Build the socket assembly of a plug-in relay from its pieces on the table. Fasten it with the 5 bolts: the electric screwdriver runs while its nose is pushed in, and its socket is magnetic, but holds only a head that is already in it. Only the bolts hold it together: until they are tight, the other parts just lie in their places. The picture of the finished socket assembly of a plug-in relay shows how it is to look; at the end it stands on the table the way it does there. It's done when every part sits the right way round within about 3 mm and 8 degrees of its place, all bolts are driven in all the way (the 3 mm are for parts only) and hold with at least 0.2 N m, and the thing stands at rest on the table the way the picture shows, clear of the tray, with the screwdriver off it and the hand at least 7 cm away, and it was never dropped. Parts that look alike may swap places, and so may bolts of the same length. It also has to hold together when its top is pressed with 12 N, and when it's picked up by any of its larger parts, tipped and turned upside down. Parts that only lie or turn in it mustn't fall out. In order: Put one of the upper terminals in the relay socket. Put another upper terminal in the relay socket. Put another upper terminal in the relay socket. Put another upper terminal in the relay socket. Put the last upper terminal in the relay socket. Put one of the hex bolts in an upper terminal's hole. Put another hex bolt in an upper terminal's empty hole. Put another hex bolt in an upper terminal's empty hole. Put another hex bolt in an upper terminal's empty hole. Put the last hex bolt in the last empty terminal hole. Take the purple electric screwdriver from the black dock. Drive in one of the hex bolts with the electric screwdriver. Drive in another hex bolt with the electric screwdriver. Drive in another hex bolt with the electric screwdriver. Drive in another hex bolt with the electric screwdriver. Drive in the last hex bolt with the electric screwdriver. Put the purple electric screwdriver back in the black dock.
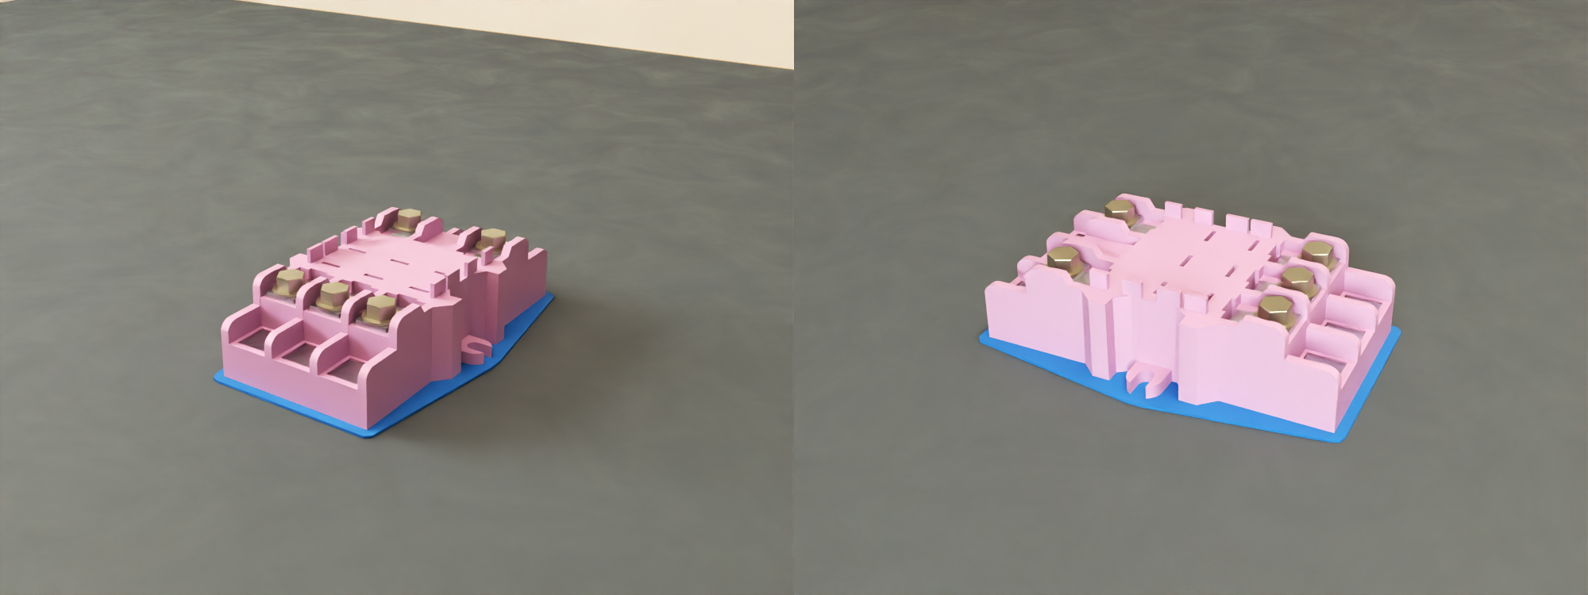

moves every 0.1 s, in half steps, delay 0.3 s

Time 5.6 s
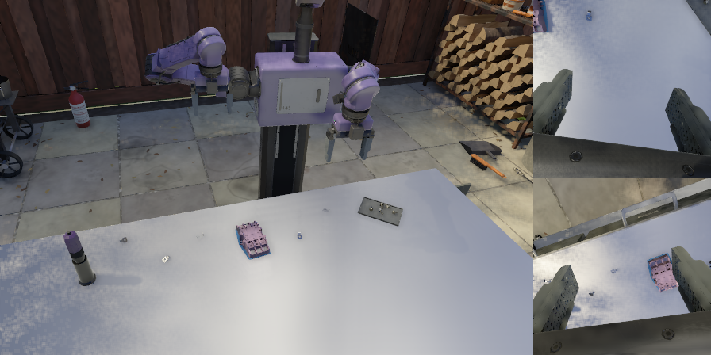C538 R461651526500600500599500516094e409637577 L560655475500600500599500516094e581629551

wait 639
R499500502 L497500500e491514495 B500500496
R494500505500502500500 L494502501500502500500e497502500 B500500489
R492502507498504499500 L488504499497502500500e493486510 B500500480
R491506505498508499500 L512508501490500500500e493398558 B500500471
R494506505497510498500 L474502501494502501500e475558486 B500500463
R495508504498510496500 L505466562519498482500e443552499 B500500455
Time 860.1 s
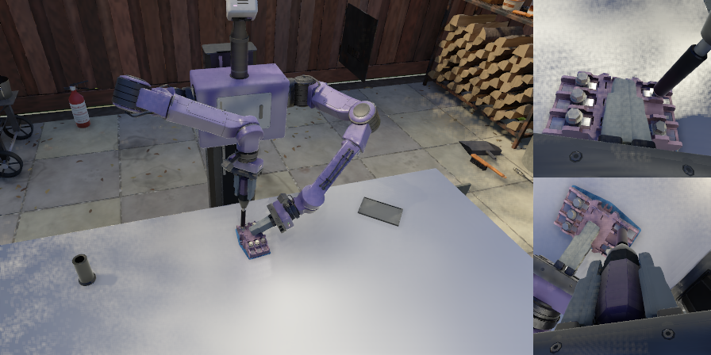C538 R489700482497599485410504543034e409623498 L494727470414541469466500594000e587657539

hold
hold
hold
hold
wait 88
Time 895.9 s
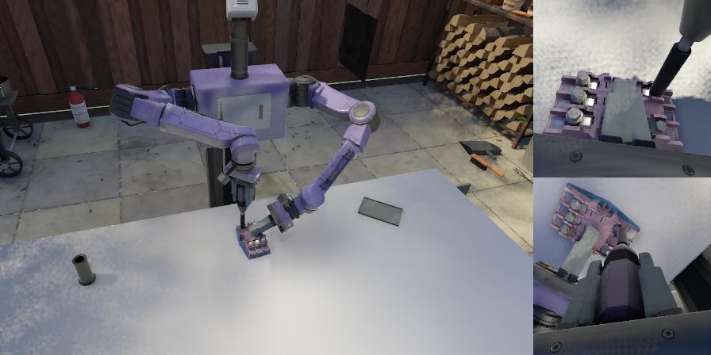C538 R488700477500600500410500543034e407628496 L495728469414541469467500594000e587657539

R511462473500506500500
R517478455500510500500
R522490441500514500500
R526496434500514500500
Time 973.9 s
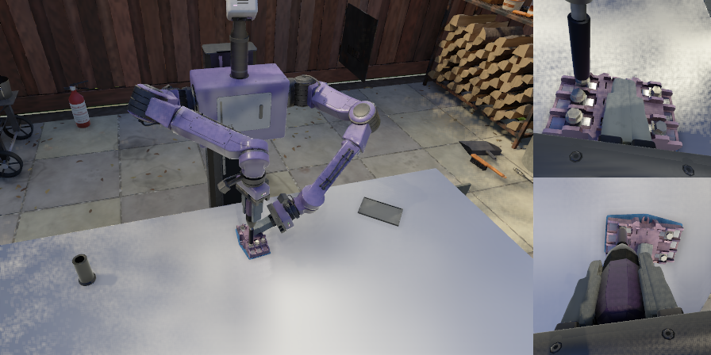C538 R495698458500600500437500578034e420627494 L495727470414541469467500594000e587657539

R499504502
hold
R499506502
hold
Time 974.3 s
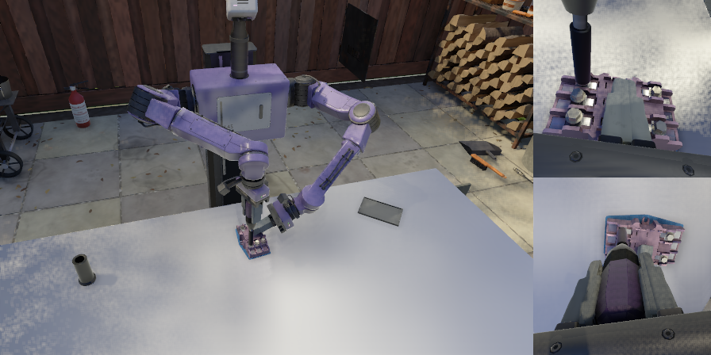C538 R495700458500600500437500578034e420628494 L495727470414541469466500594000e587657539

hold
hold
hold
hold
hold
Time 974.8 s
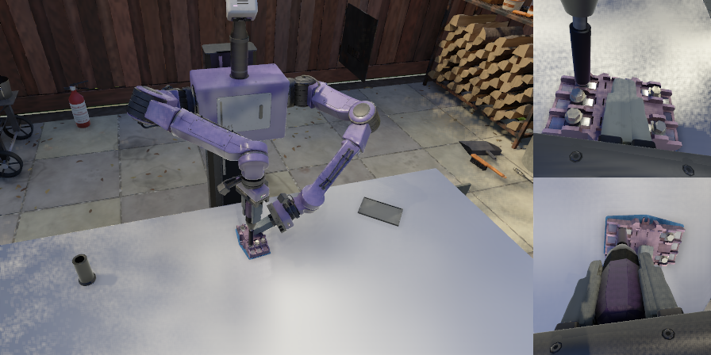C538 R495700459500600500437500578034e420629494 L494727470414541469467500594000e587657539

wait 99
R500506500
hold
R500508500
R501510498
hold
hold
R498510499
hold
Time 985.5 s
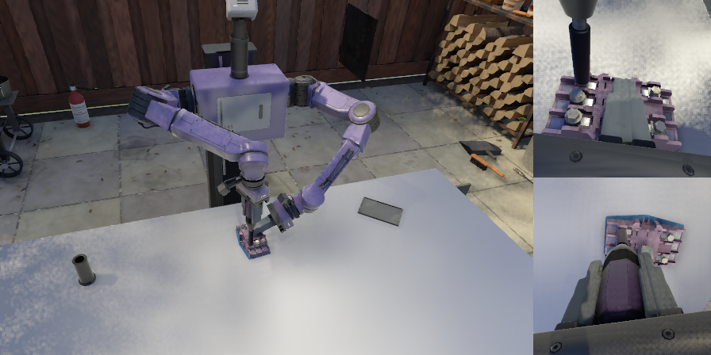C538 R495700458500600500437500578034e420629493 L494727470414541469467500594000e587657539

R497510500
R499510502
hold
R500510500
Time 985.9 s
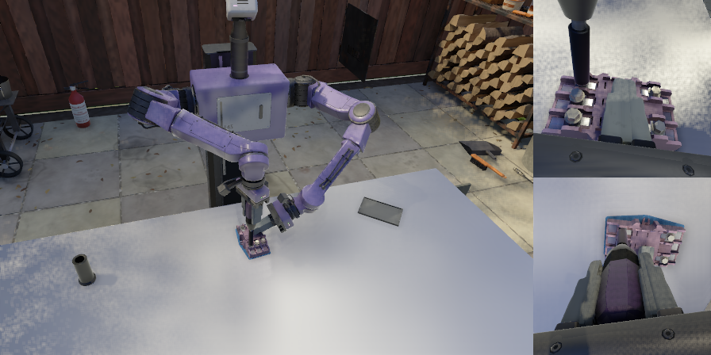C538 R495700458500600500437500578034e420629493 L494727470414541469467500594000e587657539

R500510500
R500512500
hold
hold
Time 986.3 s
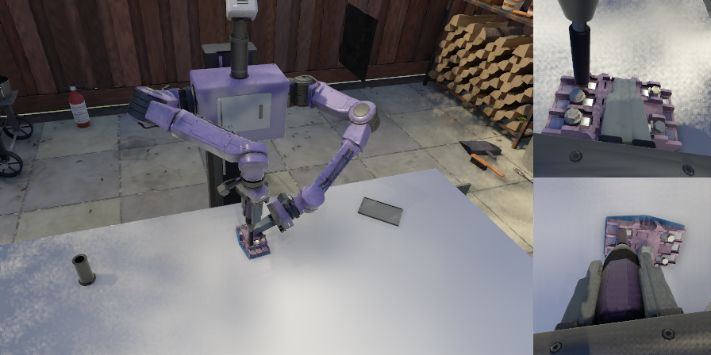C538 R495701458500600500437500578034e420629493 L494727470414541469466500594000e587657539

R500510500
R500512500
hold
hold
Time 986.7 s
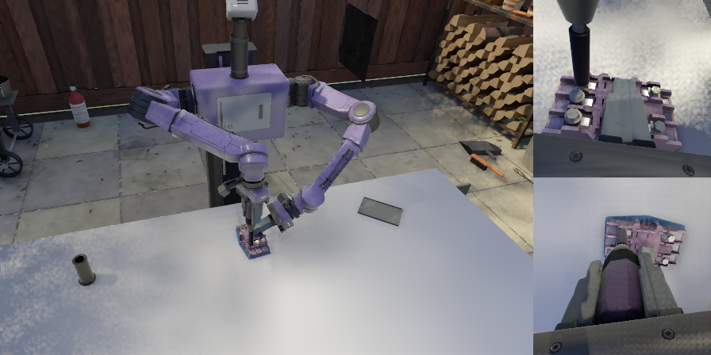C538 R495701458500600500437500578034e420629493 L494727470414541469466500594000e587657539

hold
R500512500
hold
R500510500
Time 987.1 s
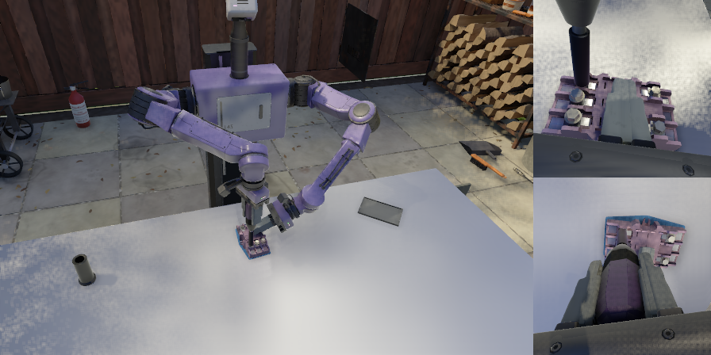C538 R495701458500600500437500578034e420629493 L494727470414541469467500594000e587657539

hold
hold
hold
hold
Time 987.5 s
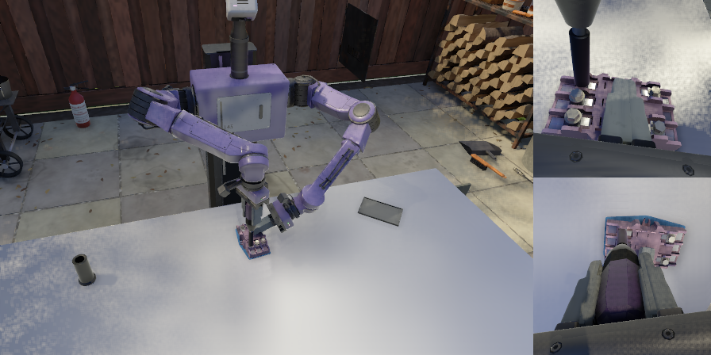C538 R495702458500600500437500578034e420629493 L494727470414541469467500594000e587657539

hold
hold
hold
hold
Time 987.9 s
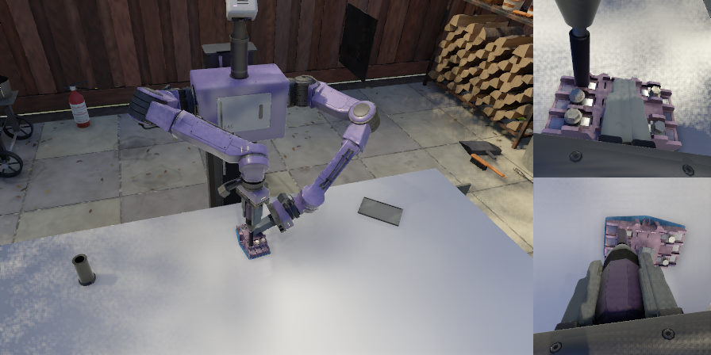C538 R495702458500600500437500578034e420629493 L494727470414541469467500594000e587657539

hold
hold
hold
hold
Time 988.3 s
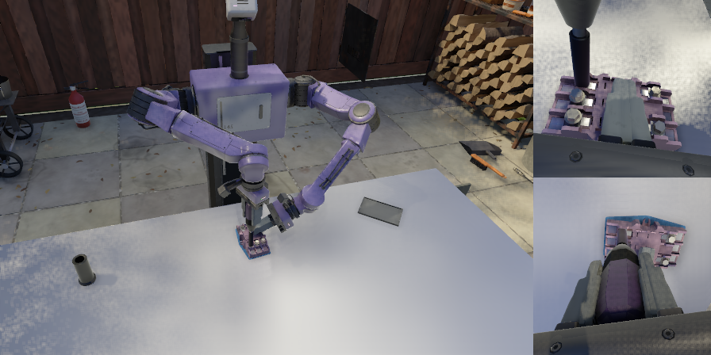C538 R495702458500600500437500578034e420630493 L494727470414541469467500594000e587657539

hold
hold
hold
hold
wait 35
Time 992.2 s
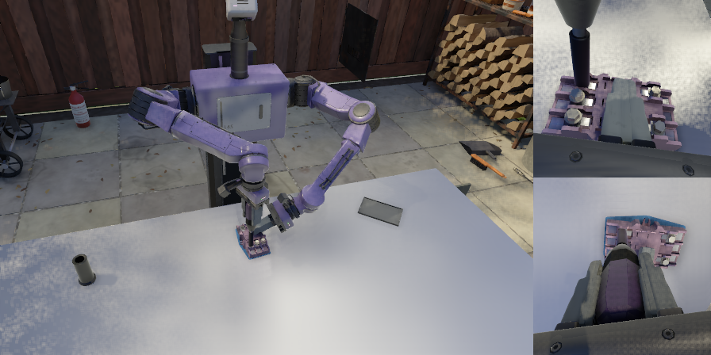C538 R495702458500600500437500578034e420629493 L494727470414541469467500594000e587657539

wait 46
R500504500
R500500500
R500490500
R502482501
R502470501
R505460504500504500500
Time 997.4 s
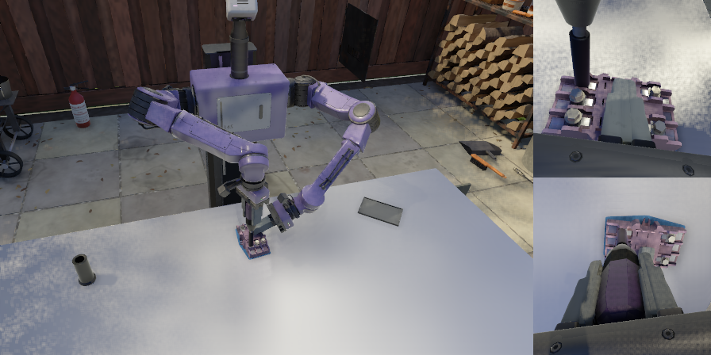C538 R495701458500600500437500578034e420629493 L494727470414541469466500594000e587657539

R511460506498510499500
R518474509500514500500
R524490508500518500500
R525500507500518500500
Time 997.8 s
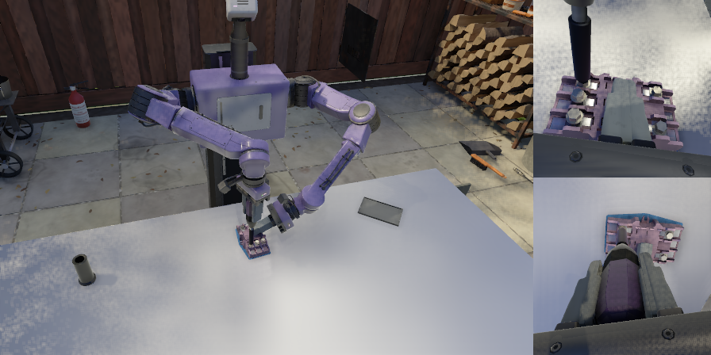C538 R496697458500600500438500578034e421628494 L495727469414541469466500594000e587657539

R518504506
R509504505
hold
hold
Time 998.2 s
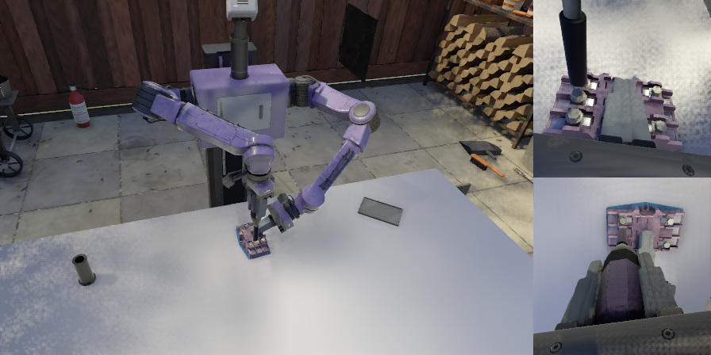C538 R499696459500600500446500584034e424626495 L495727469414541469466500594000e587657539

hold
hold
hold
hold
hold
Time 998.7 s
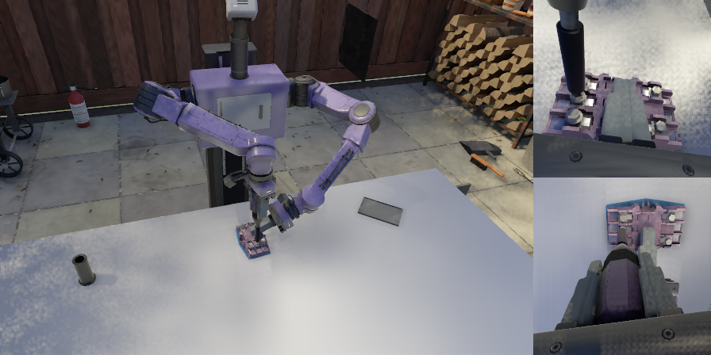C538 R500696460500600500447500585034e425626495 L495727469414541469467500594000e587657539

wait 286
R500502503
R500506503
hold
hold
hold
hold
hold
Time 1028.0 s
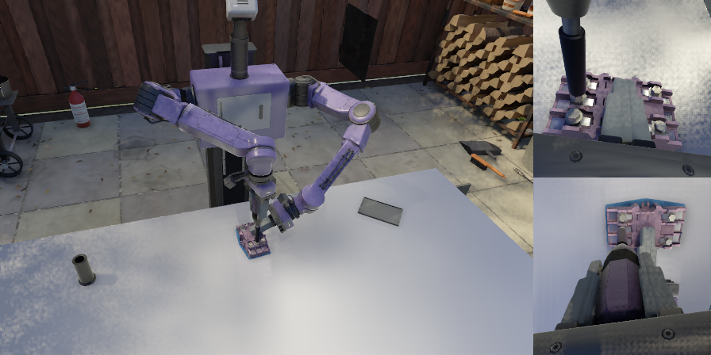C538 R500697460500600500447500585034e425626495 L495727470414541469466500594000e587657539

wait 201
R500498500
R500504500
R500508500
R500510500e498510493
R500508503
R500506503
R499506504
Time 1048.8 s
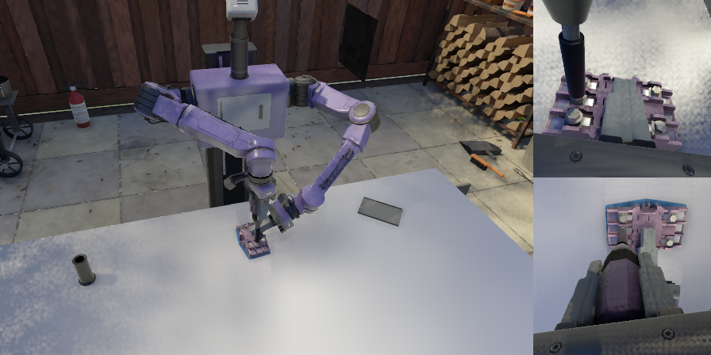C538 R500698460500600500447500585034e425626495 L495727470414541469466500594000e587657539

hold
R500504503
hold
hold
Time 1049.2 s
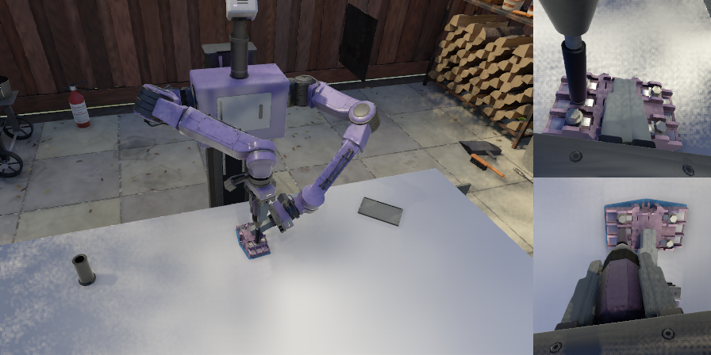C538 R500700460500600500447500585034e425627494 L494727470414541469467500594000e587657539

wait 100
R500506500
R500508500
R500510500
hold
R500510500
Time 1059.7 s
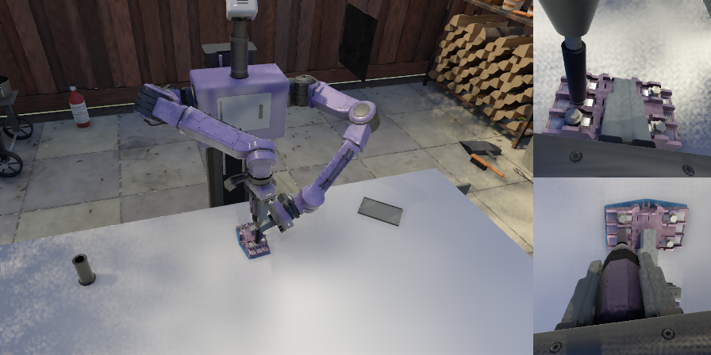C538 R500700460500600499447500585034e425627494 L494727470414541469467500594000e587657539

hold
hold
R500510500
hold
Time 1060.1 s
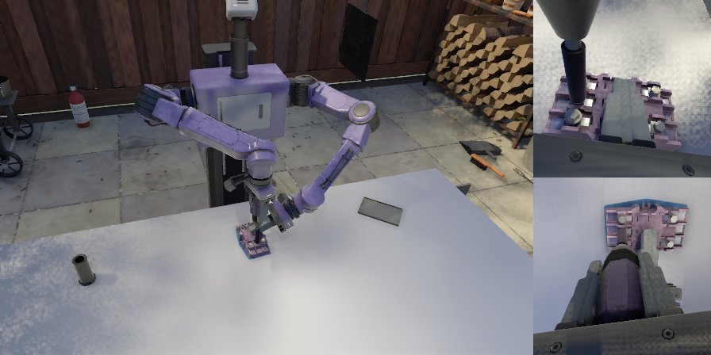C538 R500700460500600500447500585034e425627494 L494727470414541469467500594000e587657539

R500510500
R500510500
hold
hold
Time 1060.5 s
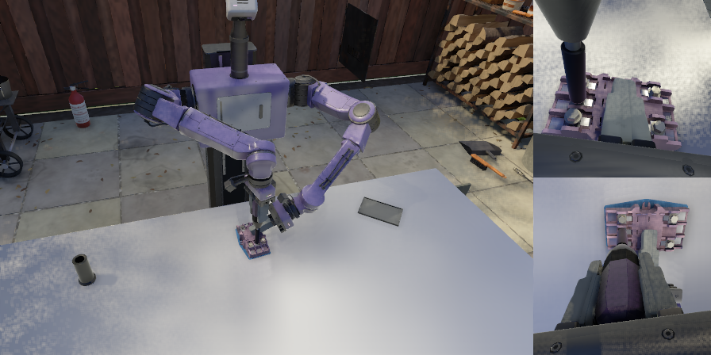C538 R500701460500600500447500585034e425628494 L494727470414541469466500594000e587657539

R500510500
hold
R500512500
hold
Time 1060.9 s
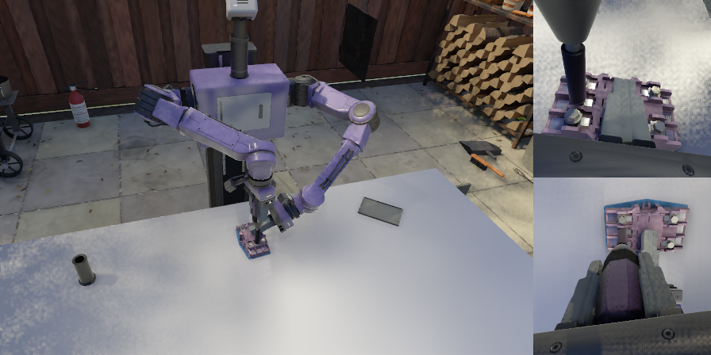C538 R500701460500600500447500585034e425628494 L494727470414541469467500594000e587657539

R500512500
hold
R498512499
hold
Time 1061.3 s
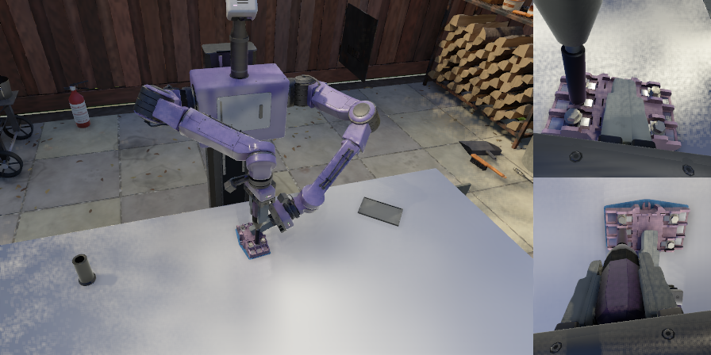C538 R500701460500600500447500585034e425628494 L494727470414541469467500594000e587657539

hold
hold
hold
hold
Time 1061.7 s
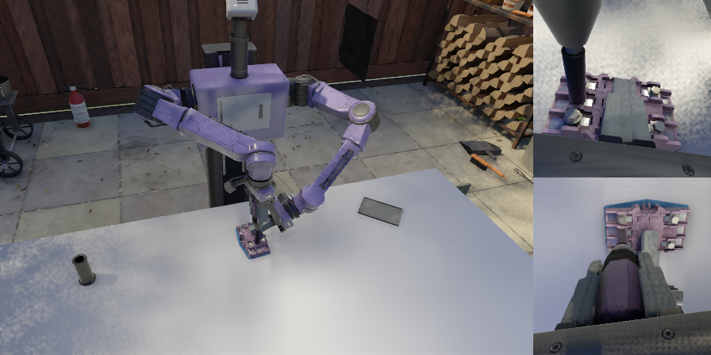C538 R500702460500600500447500585034e425628494 L494727470414541469466500594000e587657539

hold
hold
R500508500
hold
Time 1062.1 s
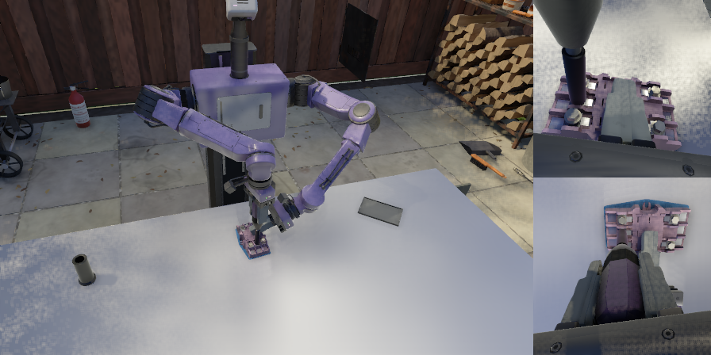C538 R500702460500600500447500585034e425628494 L494727470414541469466500594000e587657539

hold
hold
R500508500500504500500
hold
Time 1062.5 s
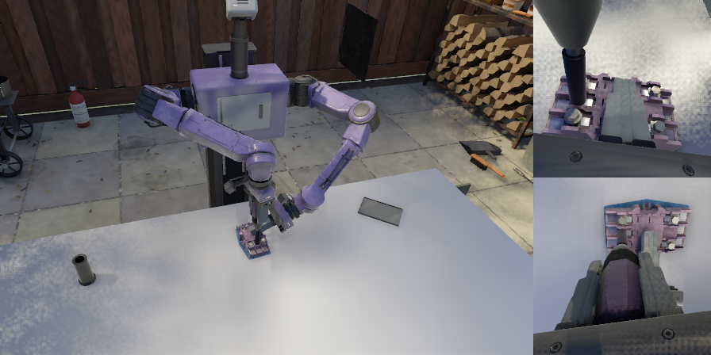C538 R500702460500600500447500585034e425628494 L494727470414541469466500594000e587657539

hold
hold
hold
hold
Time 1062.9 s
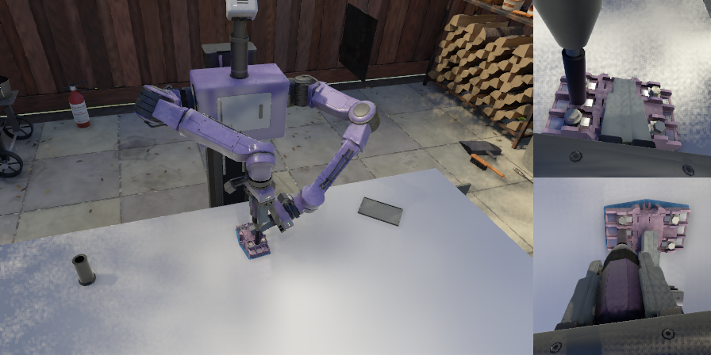C538 R500702460500600500447500585034e425628494 L494727470414541469467500594000e587657539

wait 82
R500506500
R500504500
R500496500
R500488500
R500478500
R500470500
R502460501500494500500
